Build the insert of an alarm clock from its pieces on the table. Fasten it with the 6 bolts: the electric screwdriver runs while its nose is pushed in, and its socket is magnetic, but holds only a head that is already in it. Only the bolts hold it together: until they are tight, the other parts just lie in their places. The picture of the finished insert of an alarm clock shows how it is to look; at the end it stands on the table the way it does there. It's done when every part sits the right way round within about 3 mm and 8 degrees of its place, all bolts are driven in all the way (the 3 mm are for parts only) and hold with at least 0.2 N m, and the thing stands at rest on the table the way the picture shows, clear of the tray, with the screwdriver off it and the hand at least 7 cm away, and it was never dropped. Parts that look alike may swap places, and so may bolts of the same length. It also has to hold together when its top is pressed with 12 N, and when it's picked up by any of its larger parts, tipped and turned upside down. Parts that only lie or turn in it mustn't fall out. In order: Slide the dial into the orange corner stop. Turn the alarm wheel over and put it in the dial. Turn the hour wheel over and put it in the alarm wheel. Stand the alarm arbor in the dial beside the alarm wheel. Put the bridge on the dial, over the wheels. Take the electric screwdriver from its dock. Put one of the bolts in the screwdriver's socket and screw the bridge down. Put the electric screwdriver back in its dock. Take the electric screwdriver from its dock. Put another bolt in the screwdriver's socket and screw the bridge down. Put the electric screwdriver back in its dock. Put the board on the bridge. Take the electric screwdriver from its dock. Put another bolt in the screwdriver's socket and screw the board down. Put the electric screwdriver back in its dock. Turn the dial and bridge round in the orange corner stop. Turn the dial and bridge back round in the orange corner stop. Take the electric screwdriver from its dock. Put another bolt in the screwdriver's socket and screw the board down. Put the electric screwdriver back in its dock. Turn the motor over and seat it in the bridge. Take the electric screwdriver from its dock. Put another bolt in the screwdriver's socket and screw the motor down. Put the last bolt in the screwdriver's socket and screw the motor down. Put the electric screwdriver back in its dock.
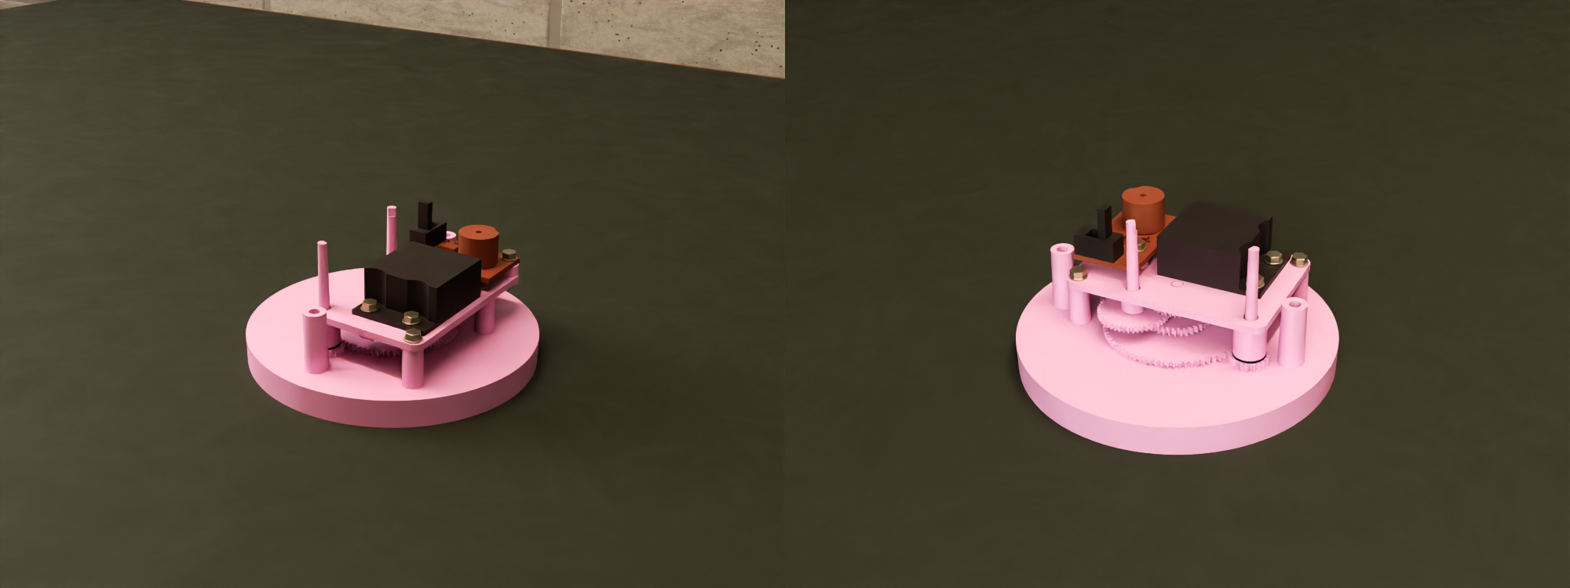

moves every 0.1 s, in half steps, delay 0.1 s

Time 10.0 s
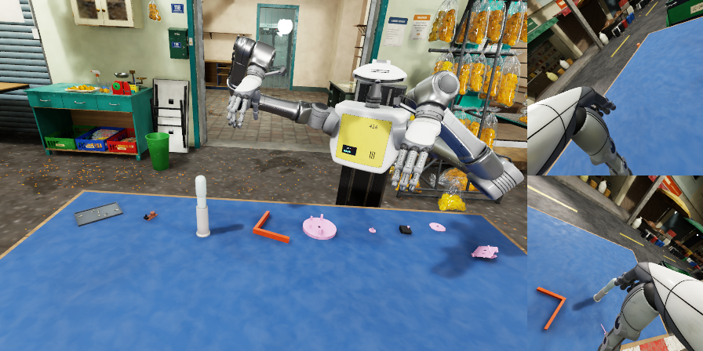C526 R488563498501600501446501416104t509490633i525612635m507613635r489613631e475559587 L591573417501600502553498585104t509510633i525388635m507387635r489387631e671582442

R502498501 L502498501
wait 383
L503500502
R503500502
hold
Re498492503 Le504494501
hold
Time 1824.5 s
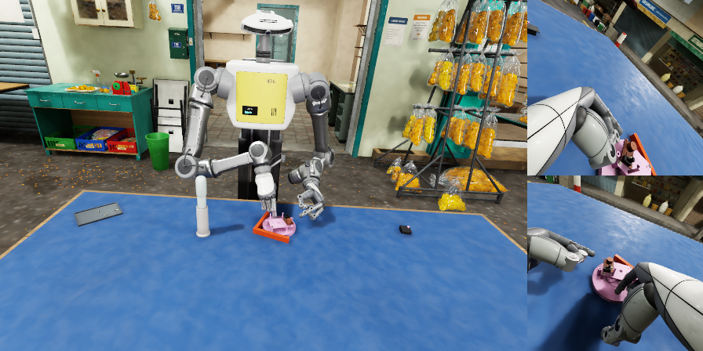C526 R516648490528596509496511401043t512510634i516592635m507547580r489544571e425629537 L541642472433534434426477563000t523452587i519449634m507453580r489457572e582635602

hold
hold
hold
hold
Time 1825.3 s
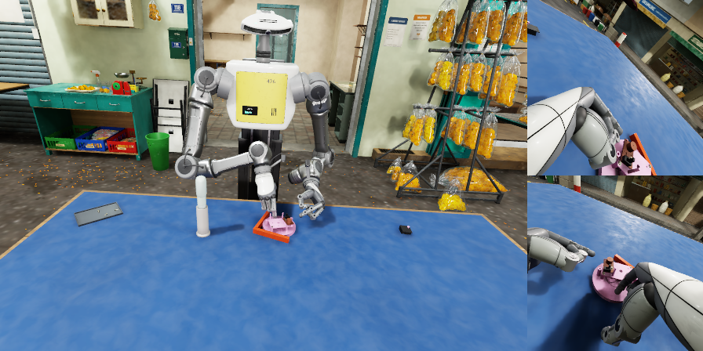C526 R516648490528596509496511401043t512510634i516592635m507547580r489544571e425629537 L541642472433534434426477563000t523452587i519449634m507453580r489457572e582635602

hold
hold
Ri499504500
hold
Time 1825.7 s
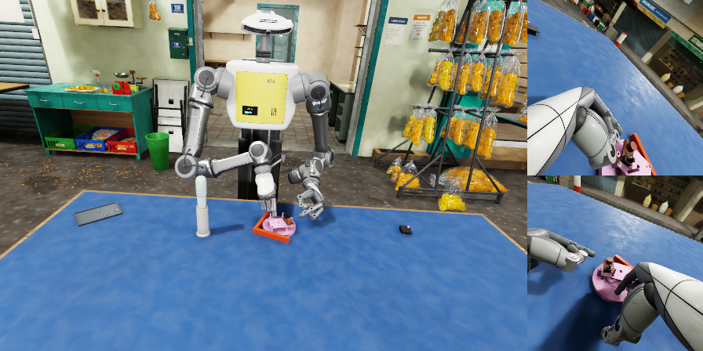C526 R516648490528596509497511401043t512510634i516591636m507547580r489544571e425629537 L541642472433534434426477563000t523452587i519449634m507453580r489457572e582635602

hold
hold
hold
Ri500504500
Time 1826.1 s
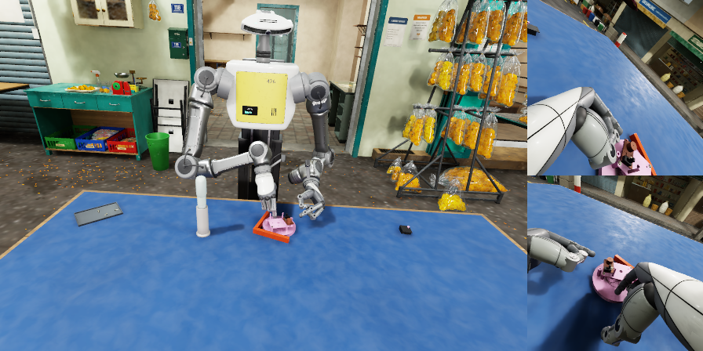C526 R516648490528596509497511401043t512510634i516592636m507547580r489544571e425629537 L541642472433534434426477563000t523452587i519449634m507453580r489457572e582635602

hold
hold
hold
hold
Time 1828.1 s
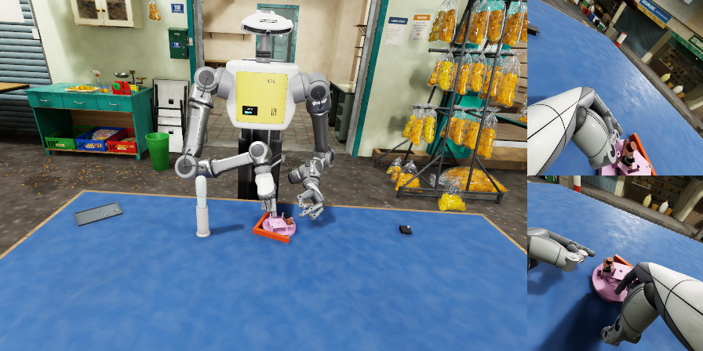C526 R516648490528596510496511401043t512510634i516592635m507547580r489544571e425629537 L541642472433534434426477563000t523452587i519449634m507453580r489457572e582635602

hold
hold
hold
hold
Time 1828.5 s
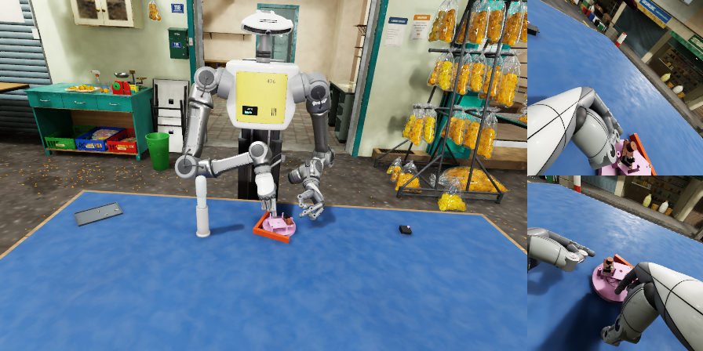C526 R516648490528596510496511401043t512510634i516592635m507547580r489544571e425629537 L541642472433534434426477563000t523452587i519449634m507453580r489457572e582635602

hold
hold
Ri499503501
hold
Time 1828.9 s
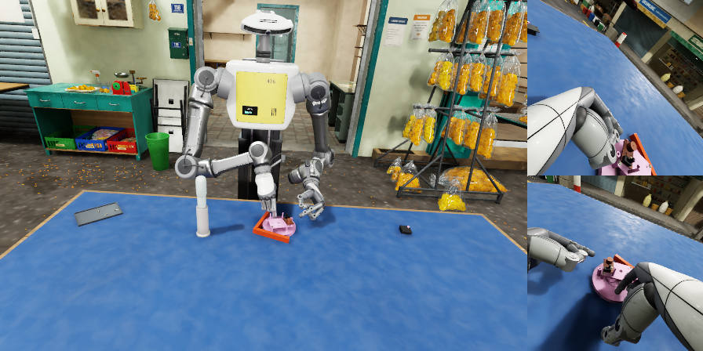C526 R516648490528596510496511401043t512510634i516592635m507547580r489544571e425629537 L541642472433534434426477563000t523452587i519449634m507453580r489457572e582635602

hold
hold
hold
hold
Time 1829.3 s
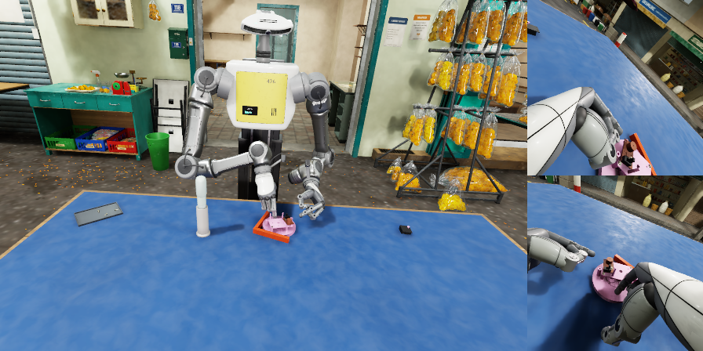C526 R516648490528596509496511401043t512510634i516591635m507547580r489544571e425629537 L541642472433534434426477563000t523452587i519449634m507453580r489457572e582635602

hold
hold
Ri498504501
hold
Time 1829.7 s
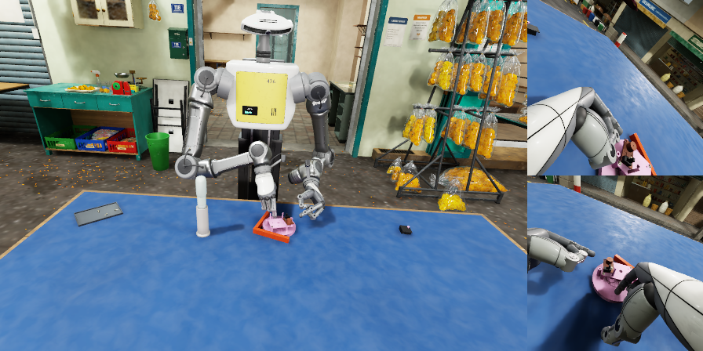C526 R516648490528596509496511401043t512510634i516591635m507547580r489544571e425629537 L541642472433534434426477563000t523452587i519449634m507453580r489457572e582635602

hold
Ri499504500
hold
Ri499504499
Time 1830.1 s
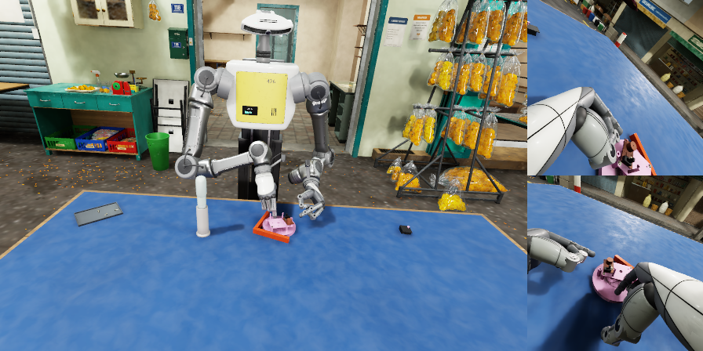C526 R516648490528596509497511401043t512510634i516591636m507547580r489544571e425629537 L541642472433534434426477563000t523452587i519449634m507453580r489457572e582635602

hold
hold
Ri499504500
hold
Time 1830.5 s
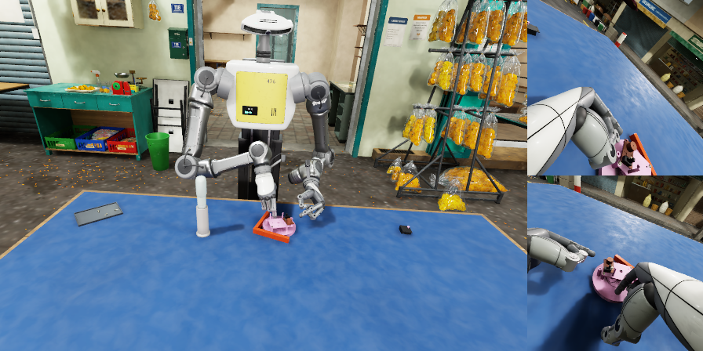C526 R516648490528596509497511401043t512510634i516592635m507547580r489544571e425629537 L541642472433534434426477563000t523452587i519449634m507453580r489457572e582635602

hold
hold
hold
hold
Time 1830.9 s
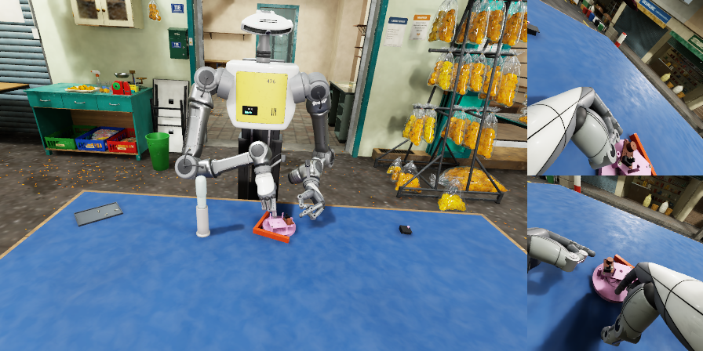C526 R516648490528596509497511401043t512510634i516592635m507547580r489544571e425629537 L541642472433534434426477563000t523452587i519449634m507453580r489457572e582635602

hold
hold
hold
Ri500503501
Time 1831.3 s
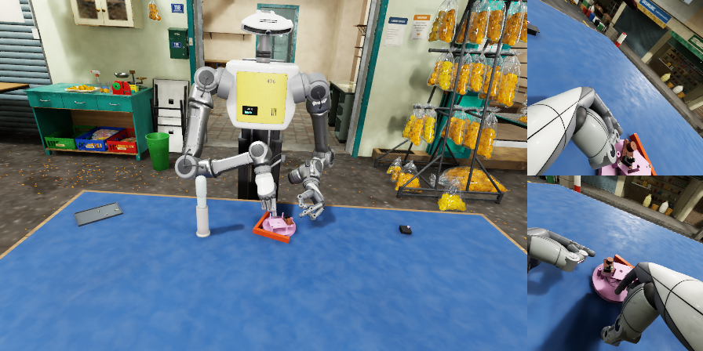C526 R516648490528596509496511401043t512510634i516592635m507547580r489544571e425629537 L541642472433534434426477563000t523452587i519449634m507453580r489457572e582635602

hold
hold
hold
Ri499504500
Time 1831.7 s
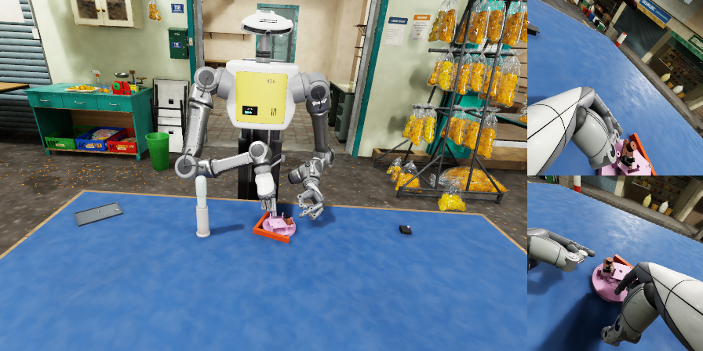C526 R516648490528596509496511401043t512510634i517591636m507547580r489544571e425629537 L541642472433534434426477563000t523452587i519449634m507453580r489457572e582635602

hold
hold
hold
hold
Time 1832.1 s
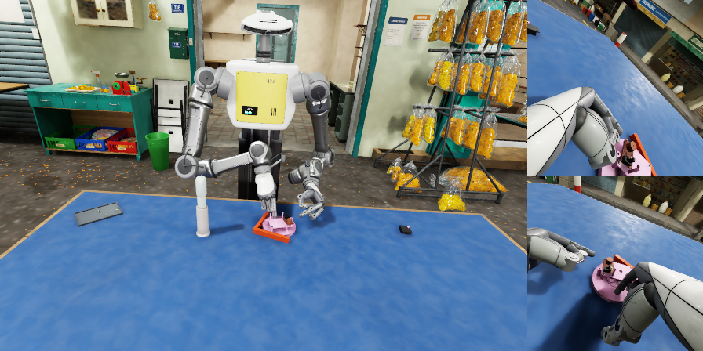C526 R516648490528596509496511401043t512510634i516592635m507547580r489544571e425629537 L541642472433534434426477563000t523452587i519449634m507453580r489457572e582635602

hold
hold
hold
hold
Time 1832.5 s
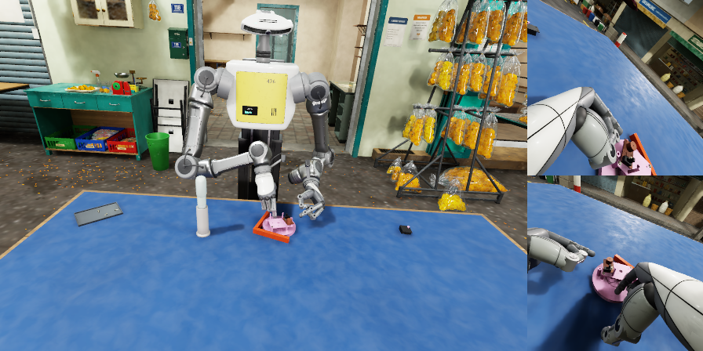C526 R516648490528596509496511401043t512510634i516592635m507547580r489544571e425629537 L541642472433534434426477563000t523452587i519449634m507453580r489457572e582635602

hold
hold
hold
hold
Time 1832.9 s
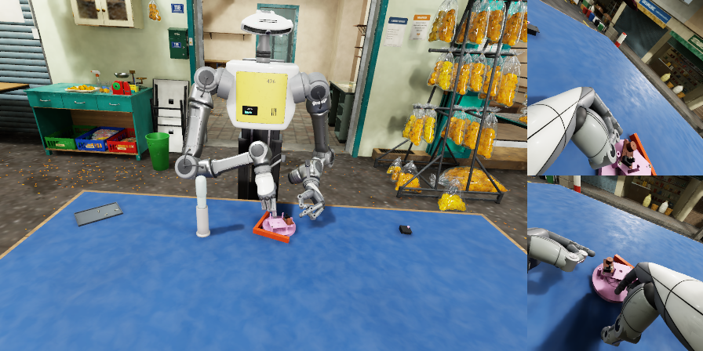C526 R516648490528596509496511401043t512510634i516592635m507547580r489544571e425629537 L541642472433534434426477563000t523452587i519449634m507453580r489457572e582635602

Ri499504500
hold
hold
hold
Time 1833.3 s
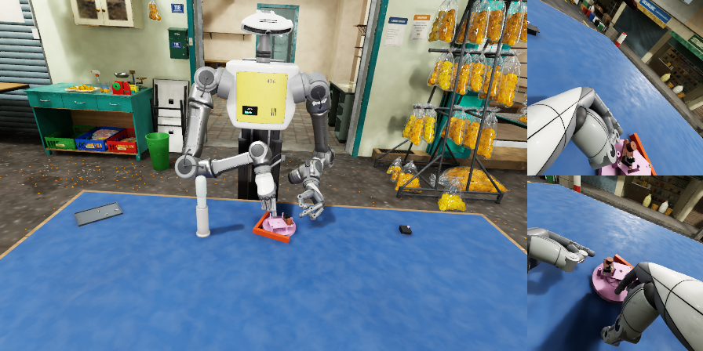C526 R516648490528596509496511401043t512510634i516592635m507547580r489544571e425629537 L541642472433534434426477563000t523452587i519449634m507453580r489457572e582635602

hold
hold
hold
hold
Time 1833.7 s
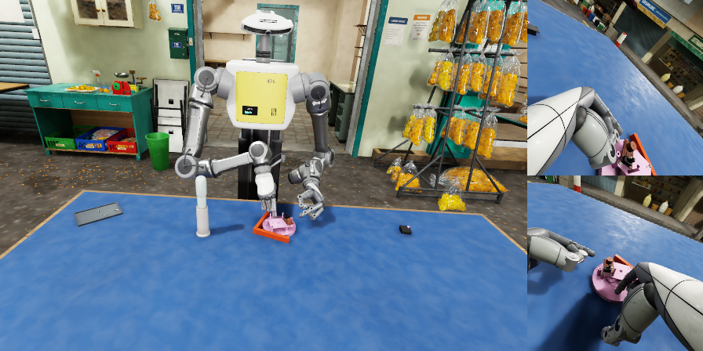C526 R516648490528596509496511401043t512510634i516592635m507547580r489544571e425629537 L541642472433534434426477563000t523452587i519449634m507453580r489457572e582635602

hold
hold
hold
Ri499503501
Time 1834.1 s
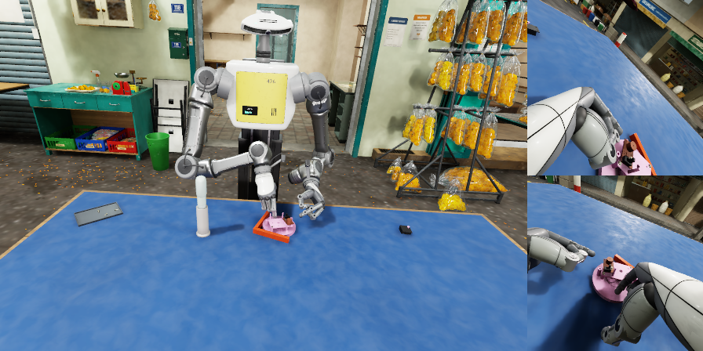C526 R516648490528596509496511401043t512510634i516592635m507547580r489544571e425629537 L541642472433534434426477563000t523452587i519449634m507453580r489457572e582635602

hold
hold
hold
hold
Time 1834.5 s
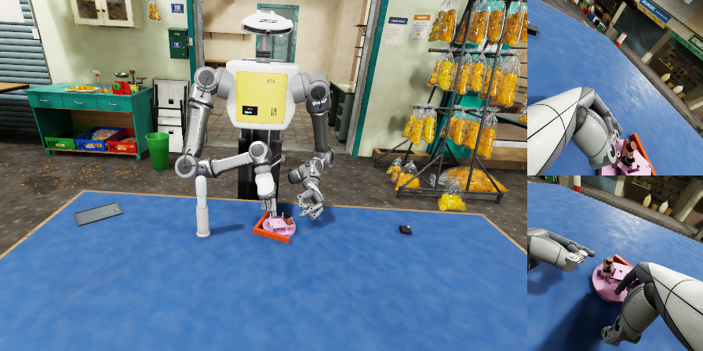C526 R516648490528596509496511401043t512510634i516591636m507547580r489544571e425629537 L541642472433534434426477563000t523452587i519449634m507453580r489457572e582635602

hold
hold
hold
hold
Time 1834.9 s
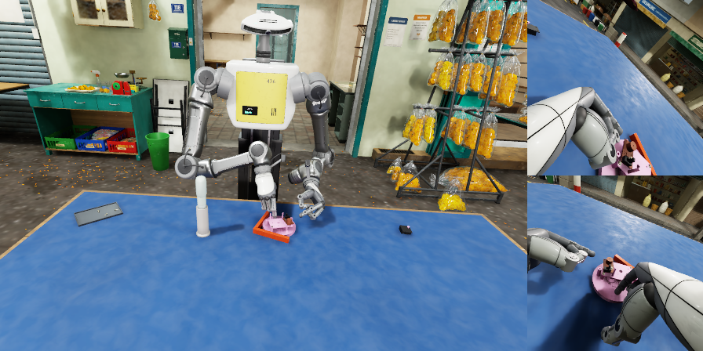C526 R516648490528596509496511401043t512510634i516591636m507547580r489544571e425629537 L541642472433534434426477563000t523452587i519449634m507453580r489457572e582635602

hold
hold
Ri499504500
hold
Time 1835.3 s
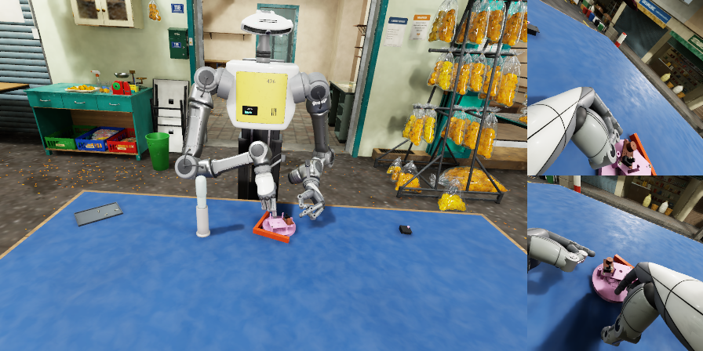C526 R516648490528596509496511401043t512510634i516591636m507547580r489544571e425629537 L541642472433534434426477563000t523452587i519449634m507453580r489457572e582635602

hold
hold
hold
hold
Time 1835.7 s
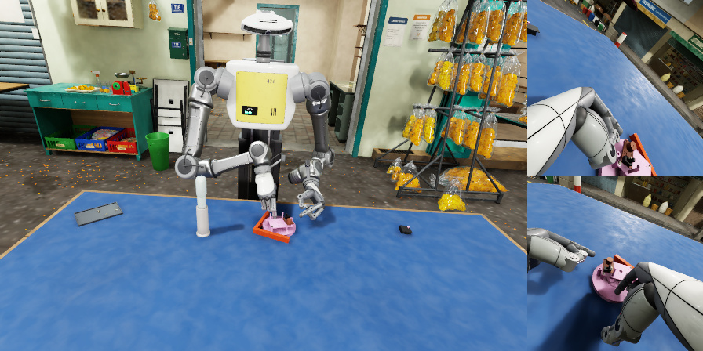C526 R516648490528596509496511401043t512510634i516592636m507547580r489544571e425629537 L541642472433534434426477563000t523452587i519449634m507453580r489457572e582635602

hold
hold
hold
hold
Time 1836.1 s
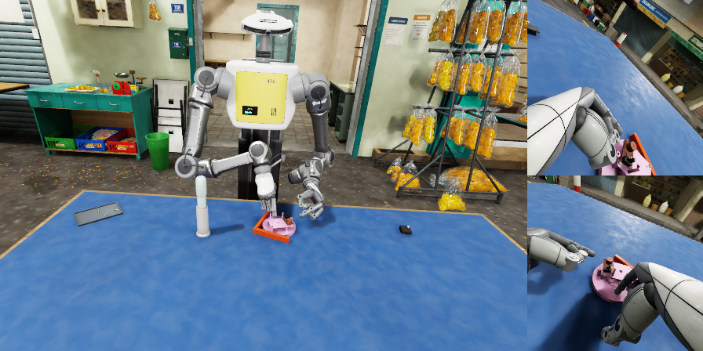C526 R516648490528596509496511401043t512510634i516592636m507547580r489544571e425629537 L541642472433534434426477563000t523452587i519449634m507453580r489457572e582635602

R499522504
R500518503
R500512503i499504500
R498500503
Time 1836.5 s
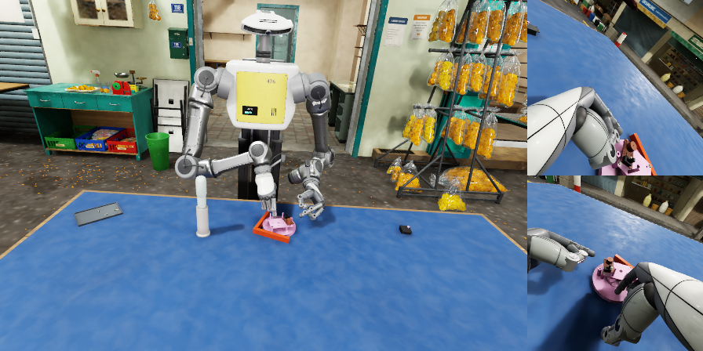C526 R516648490528596510496511401043t512510634i516592636m507547580r489544571e425629537 L541642472433534434426477563000t523452587i519449634m507453580r489457572e582635602

R497490505
R498480503
R499474502i500501500
R500478503i501497500
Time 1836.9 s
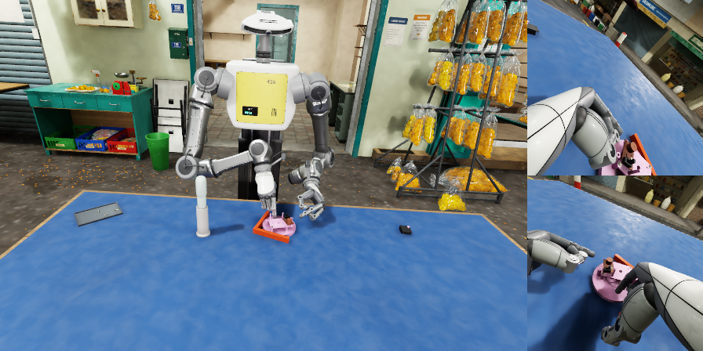C526 R516646491527595513496514401045t512510634i515595636m507547580r489544571e426629536 L541642471433535434426477563000t523452587i519449634m507453580r489457572e582635602

R500484503
Ri501497500
hold
Ri500499500
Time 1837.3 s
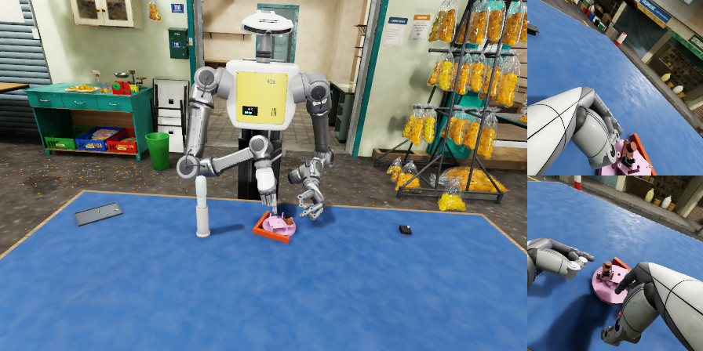C526 R516642491527595514496515401043t512510634i516593636m507547580r489544571e427628535 L541642472433535434426477563000t523452587i519449634m507453580r489457572e582635602

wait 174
L497500500
L494502498
L489506495500498500500
L486508492
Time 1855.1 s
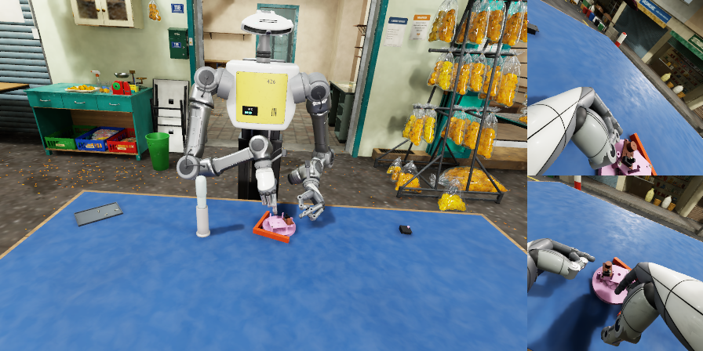C526 R516642491527595514496515401043t512510634i516592636m507547580r489544571e427628535 L541642471433535434426477563000t523452587i519449634m507453580r489457572e581635602

L484510491
L485512490
L487508491e493504485
L492504494
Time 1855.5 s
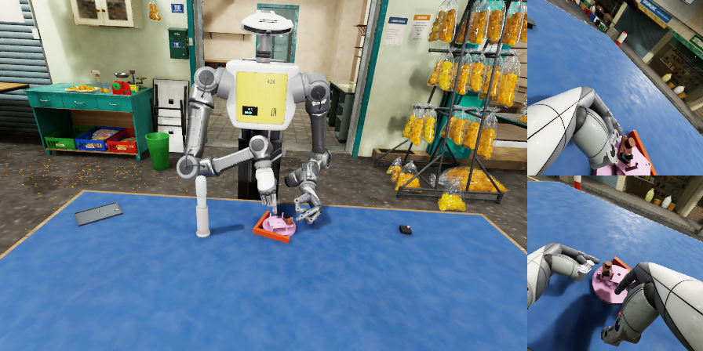C526 R516642491527595514496515401043t512510634i516592636m507547580r489544571e427628535 L538645469433535434426477563000t523452587i519449634m507453580r489457572e577637600

L496502499
L496500499
hold
hold
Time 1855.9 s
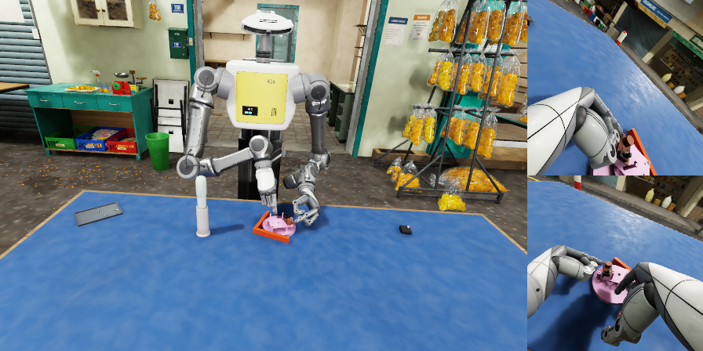C526 R516642491527595514496515401043t512510634i516592636m507547580r489544571e427628535 L536646468433535434426477563000t523452587i519449634m507453580r489457572e576637599

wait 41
L500496503
L499496504
L497496505
L496498502
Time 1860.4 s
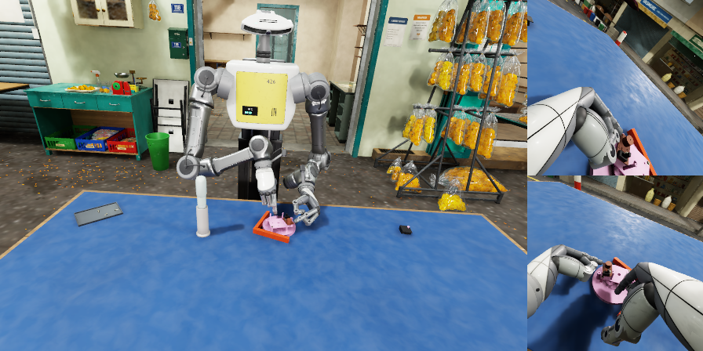C526 R516642491527595514496515401043t512510634i516592636m507547580r489544571e427628535 L536646468433535434426477563000t523452587i519449634m507453580r489457572e577637599

L496498499
hold
L496498499
L496498499
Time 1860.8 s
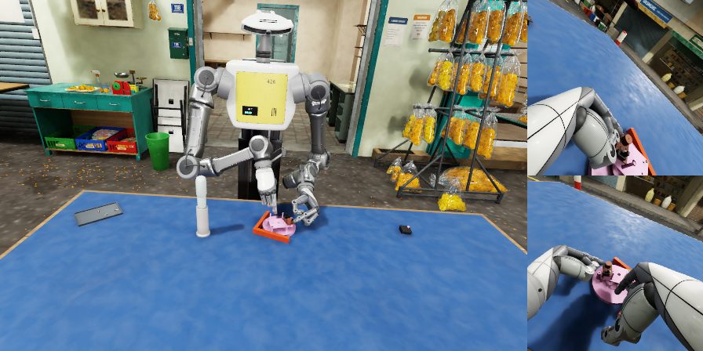C526 R516643491527595514496515401043t512510634i516592636m507547580r489544571e427628535 L536645468433535434426477563000t523452587i519449634m507453580r489457572e576637599

L496498499
L496498499
Li499500500
L497500500
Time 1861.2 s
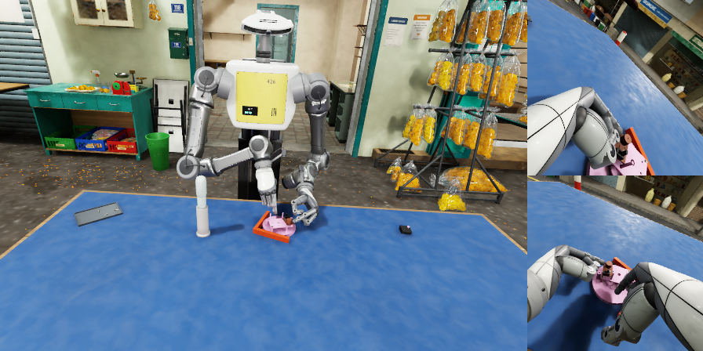C526 R516642491527595514496515401043t512510634i516592636m507547580r489544571e427628535 L535645467434535434426477563000t523452587i519448635m507453580r489457572e575637598

hold
hold
hold
hold
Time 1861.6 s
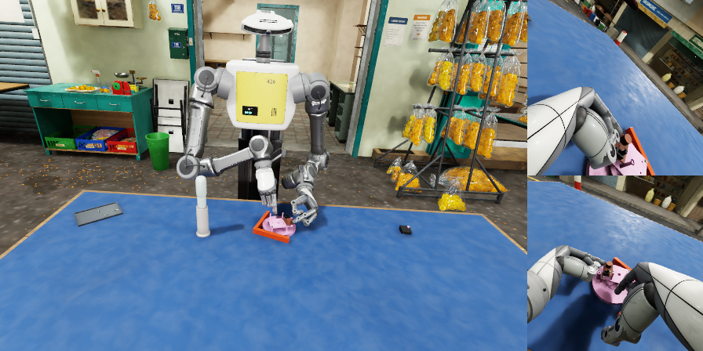C526 R516643491527595514496515401043t512510634i516592636m507547580r489544571e427628535 L535646467433535434426477563000t523452587i519448634m507453580r489457572e575637598

hold
hold
hold
hold
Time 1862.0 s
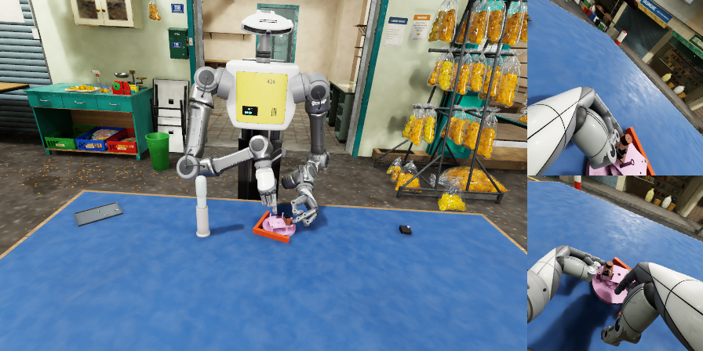C526 R516642491527595514496515401043t512510634i516592636m507547580r489544571e427628535 L535646467433535434426477563000t523452587i519448634m507453580r489457572e575637598

hold
hold
hold
hold
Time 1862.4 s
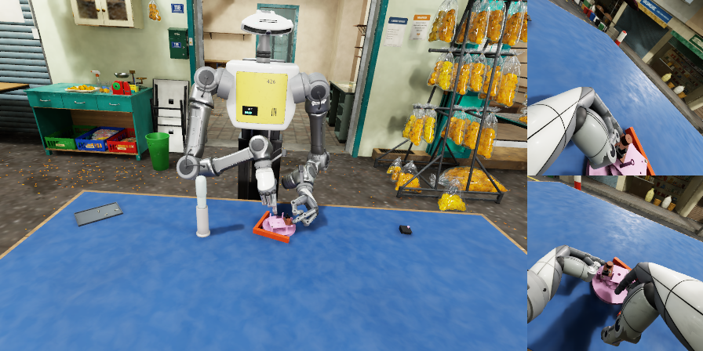C526 R516642491527595514496515401043t512510634i516592636m507547580r489544571e427628535 L535646467433535434426477563000t523452587i519448634m507453580r489457572e575637598

hold
hold
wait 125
L499496502
L502496501
